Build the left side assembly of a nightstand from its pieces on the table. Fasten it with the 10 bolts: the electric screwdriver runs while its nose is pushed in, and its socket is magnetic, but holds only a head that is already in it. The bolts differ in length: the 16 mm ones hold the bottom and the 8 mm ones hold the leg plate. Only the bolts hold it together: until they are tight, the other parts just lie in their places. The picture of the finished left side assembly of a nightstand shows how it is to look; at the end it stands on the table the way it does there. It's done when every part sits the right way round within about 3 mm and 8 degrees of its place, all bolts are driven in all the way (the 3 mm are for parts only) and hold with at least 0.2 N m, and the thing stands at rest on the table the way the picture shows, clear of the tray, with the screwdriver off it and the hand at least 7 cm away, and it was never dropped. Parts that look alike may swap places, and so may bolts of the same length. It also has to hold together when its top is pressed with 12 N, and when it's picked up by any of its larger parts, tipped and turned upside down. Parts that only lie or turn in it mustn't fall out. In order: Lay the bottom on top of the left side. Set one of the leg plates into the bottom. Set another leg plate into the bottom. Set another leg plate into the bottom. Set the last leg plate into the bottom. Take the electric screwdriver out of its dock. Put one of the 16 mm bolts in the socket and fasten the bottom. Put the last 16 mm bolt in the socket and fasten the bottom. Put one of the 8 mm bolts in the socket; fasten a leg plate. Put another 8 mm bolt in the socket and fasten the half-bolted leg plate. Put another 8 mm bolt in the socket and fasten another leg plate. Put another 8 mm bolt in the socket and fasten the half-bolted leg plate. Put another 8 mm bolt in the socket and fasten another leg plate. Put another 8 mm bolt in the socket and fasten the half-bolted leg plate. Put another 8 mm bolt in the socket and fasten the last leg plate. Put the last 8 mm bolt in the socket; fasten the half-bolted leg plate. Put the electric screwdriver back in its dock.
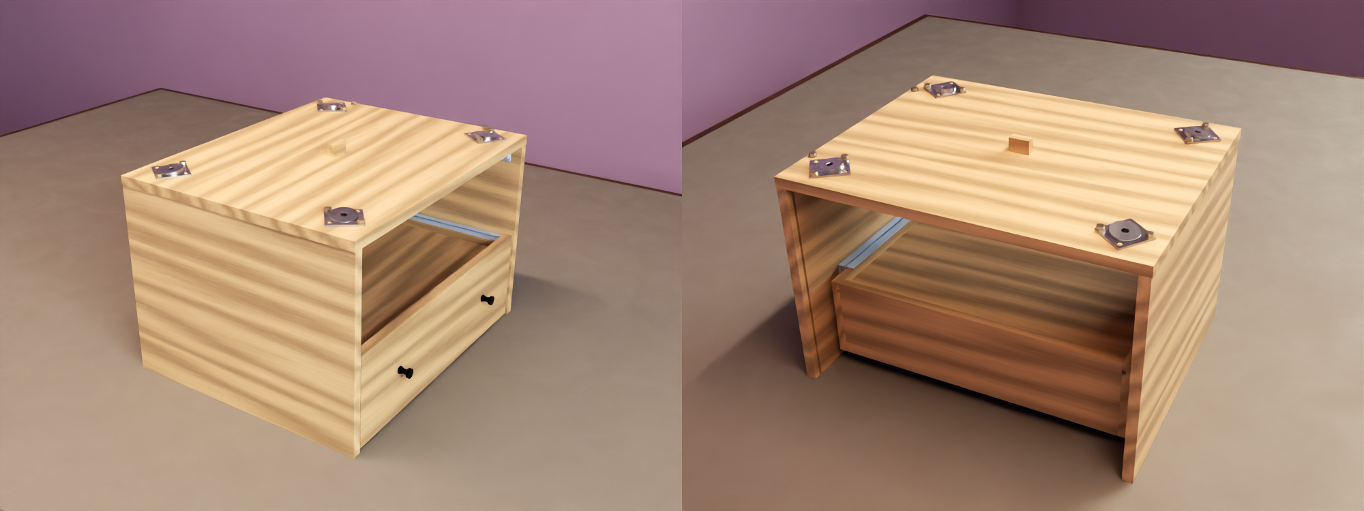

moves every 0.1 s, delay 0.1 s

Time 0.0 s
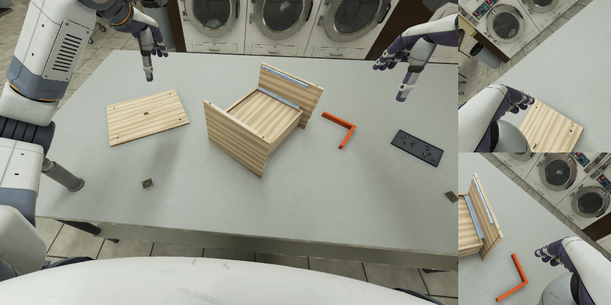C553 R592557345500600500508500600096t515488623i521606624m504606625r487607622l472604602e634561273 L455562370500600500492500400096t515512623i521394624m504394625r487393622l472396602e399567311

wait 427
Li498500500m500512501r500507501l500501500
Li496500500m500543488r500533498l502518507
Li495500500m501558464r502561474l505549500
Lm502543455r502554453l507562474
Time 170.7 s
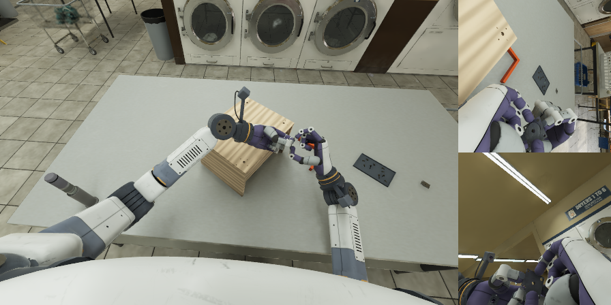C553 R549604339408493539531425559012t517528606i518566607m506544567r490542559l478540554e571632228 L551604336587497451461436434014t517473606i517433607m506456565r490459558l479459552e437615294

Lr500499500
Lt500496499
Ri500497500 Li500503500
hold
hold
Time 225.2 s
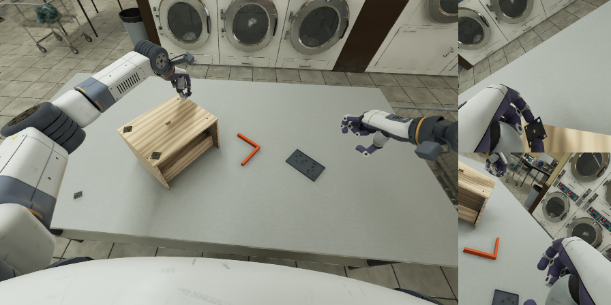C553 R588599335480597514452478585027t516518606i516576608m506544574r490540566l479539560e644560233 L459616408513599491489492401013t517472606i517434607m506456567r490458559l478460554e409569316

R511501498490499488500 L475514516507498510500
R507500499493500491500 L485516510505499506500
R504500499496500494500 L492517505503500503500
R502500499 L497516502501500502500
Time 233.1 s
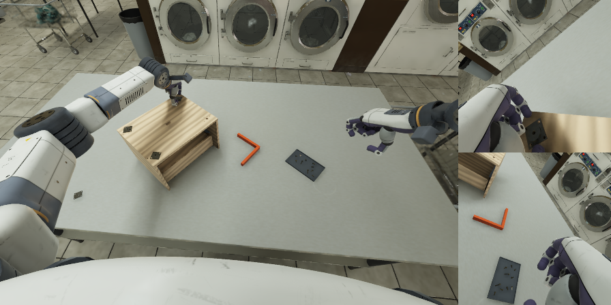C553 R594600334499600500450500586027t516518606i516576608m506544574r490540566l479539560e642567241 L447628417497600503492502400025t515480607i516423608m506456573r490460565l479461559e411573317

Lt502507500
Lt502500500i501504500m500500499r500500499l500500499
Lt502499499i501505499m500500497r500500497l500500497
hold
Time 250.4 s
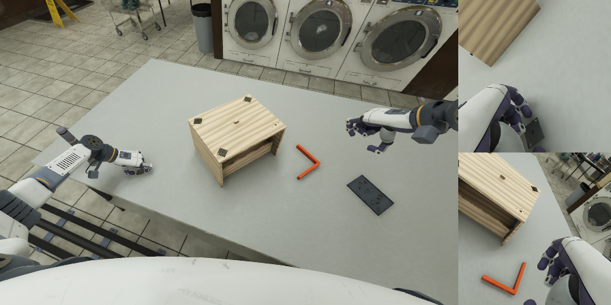C553 R594600333499600500450500586027t516518606i516576608m506544574r490540566l479539560e642567241 L405676353501600501402501479026t516482606i517425607m506457574r490460566l479460559e385594278

Lt501494499i501506499m500500497r500500497l500500497
L499503500t501494499i501506499
Lt501495499i501505499m500500497r500500497l500500497
Lt500495499i500503499m500500497r500500497l500500498
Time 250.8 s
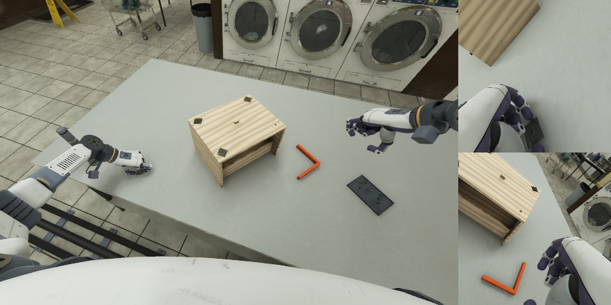C553 R594600333500600500450500586027t516518606i516576608m506544574r490540566l479539560e642567241 L405677353501600501402501479019t516477605i517430606m506457572r490460564l479460557e385595278

Lt500495500i500503500m500500497r500500497l500500498
Lm500500497r500500497l500499498
L501502500t501499501m500500497r500499497l500499498
Lt501498500
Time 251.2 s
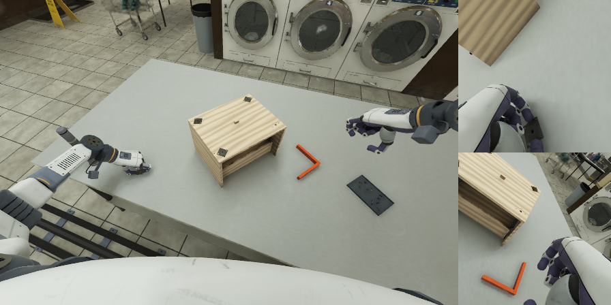C553 R594600333499600500450500586027t516518606i516576608m506544574r490540566l479539560e642567241 L405677353501600501402501479014t517474605i517432606m506457568r490460560l479460554e385595279

Lm500499499r500498499
Lr500499501l500500501
Lt500499500
Lm500500501
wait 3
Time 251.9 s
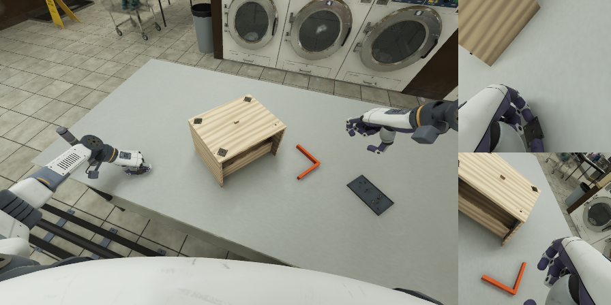C553 R594600333499600500450500586027t516518606i516576608m506544574r490540566l479539560e642567241 L405677353501600501402501479014t517473605i517432606m506456567r490458559l478459554e386595279

hold
hold
Le515524491
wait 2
L500502499
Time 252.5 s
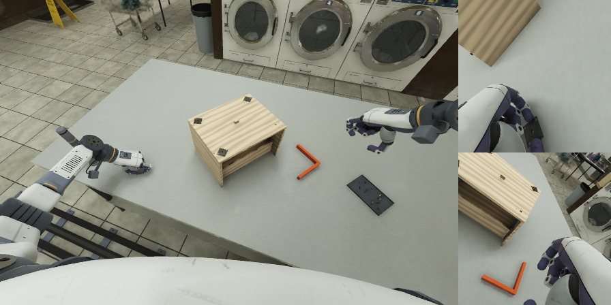C553 R594599333499600500450500586027t516518606i516576608m506544574r490540566l479539560e642567241 L405677353501600501402501479014t517473605i517432606m506456567r490458559l478459554e389600277

hold
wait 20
Lt499500500
hold
hold
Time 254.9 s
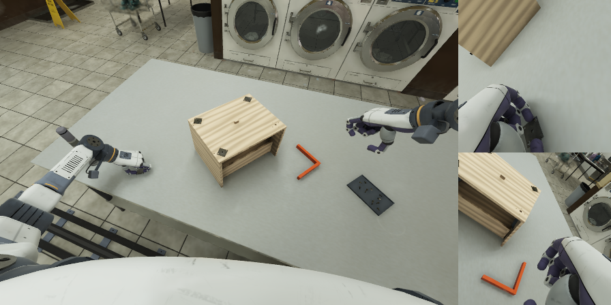C553 R594599333499600500450500586027t516518606i516576608m506544574r490540566l479539560e642567241 L405677353501600501402501479014t516473605i517432606m506456567r490458559l478459554e389600277

hold
Lt501498500i501504499
hold
hold
Lt500498500i500504500
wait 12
R499500500
R496499500501499501500
R493499500503499503500 L499501499m500500499r500500499l500500499
R488498500506498505500 Lm500500498
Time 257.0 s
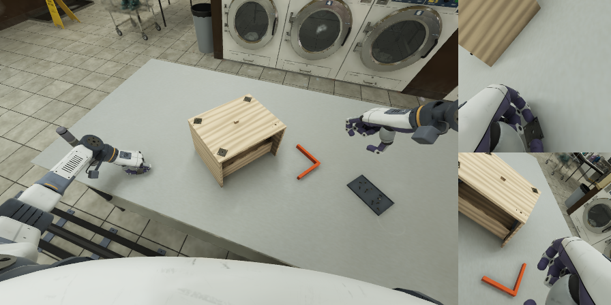C553 R593599333498600501449498586027t516518606i516576608m506544574r490540566l479539560e642567241 L405676353501600501402501479014t516473606i517433607m506456567r490458559l478459554e389600276

R484497499507497506500 L500499499i501503499
R481496498508496507500 L500494499
R479496499510496508500 L501486499
R477496499511496509500 L505473499498499498500i500503499m500500501
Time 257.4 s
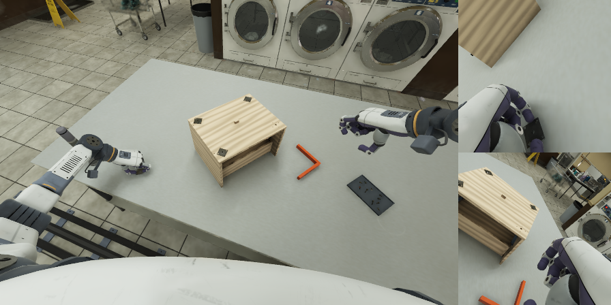C553 R586598333489599511446485583027t516518606i516576608m506544574r490540566l479539560e643565237 L405675352501600500402501479013t516473606i518433607m506456565r490458559l478459553e388600276

R477496499511495510500 L512464499495498496500
R477496499511495510500 L524462498491496493500t501498500
R477497499511495510500 L535464497488495491500l501500501
R476497499511495510500 L540466496486494489500r500500501
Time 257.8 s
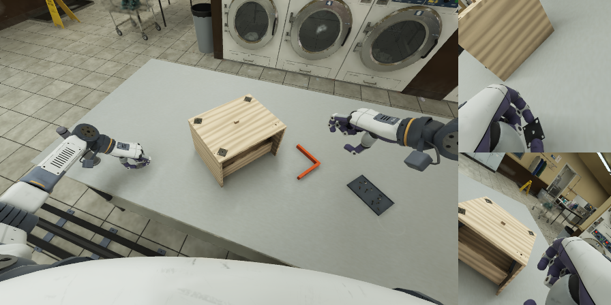C553 R576596333475593526444464575027t516518606i516576608m506544574r490540566l479539560e643563234 L413661351508599492403506474012t517473606i518434607m506456566r490458559l478459553e385596274

R476497499511495510500 L541467496485493488500m500500501
R476497499511495509500 L542468496485493488500i500502500
R476497499511495509500 L543467496485493488500
R476497499511496509500 L543468496485493488500
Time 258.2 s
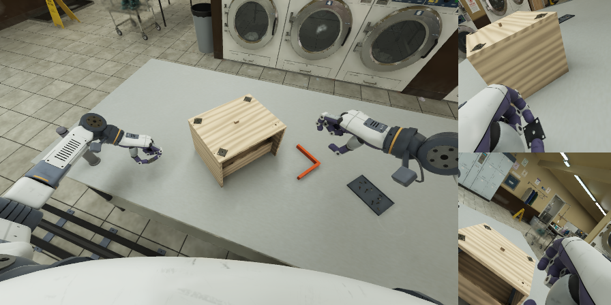C553 R565594333461584537445446563027t516518606i516576608m506544574r490540566l479539560e641571232 L431647349525593473408514463012t517472607i517434607m506456567r490458560l479459554e386597276

R476497499511496510500 L543469496485493488500e506503505
R476497499511495510500 L543470495485493487500
R476498500510495510500 L542470494486493488500
R475498500510495509500 L543469494485493488500
